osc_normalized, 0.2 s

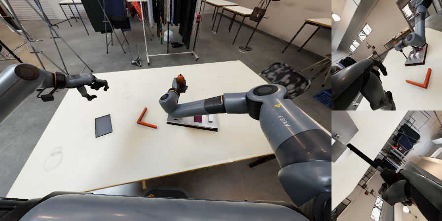R 676 -110 199, 50 -87 -3, 87 50 -2, 0, tips 38 59 105, 24 37 70, 6 36 69, -13 33 63. L 522 332 244, 22 -26 -94, -61 72 -34, 27, tips 17 -16 108, 27 -77 109, 6 -44 75, -13 -41 66. Base. Camera 128 3 604, 64 2 -77, 4 -100 0

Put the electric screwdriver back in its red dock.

[-0.026, -0.074, 0.146, 0.005, -0.003, -0.040, 1.00, 0.000, 0.000, 0.000, 0.000, 0.000, 0.000, 0.000, 0.000, 0.000, 0.000, 0.000, 0.000, 0.000, 0.000, 0.000, 0.000, 0.000, 0.000, 0.42, 0.000, 0.000, 0.000, 0.000, 0.000, 0.000, 0.000, 0.000, 0.000, 0.000, 0.000, 0.000, 0.000, 0.000, 0.000]
